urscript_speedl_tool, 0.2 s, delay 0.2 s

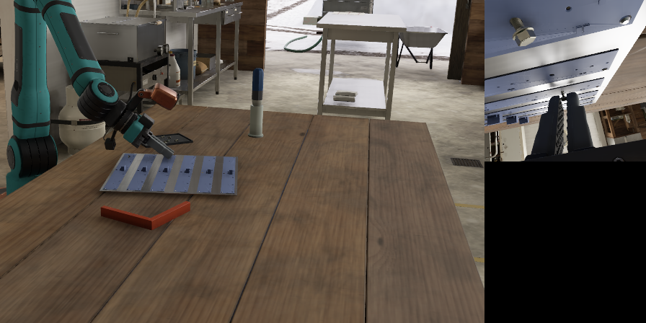R -179 476 1652, 80 60 2, -2 -1 100, 6. Base. Camera 502, 1 29 96, 100 -3 0

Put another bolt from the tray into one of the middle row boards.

speedl(in_tool([0.001, 0.001, -0.002, 0.00, -0.01, 0.00]), a=5)
rq_move(205)
set_base([0.000, 0.000, 0.00])
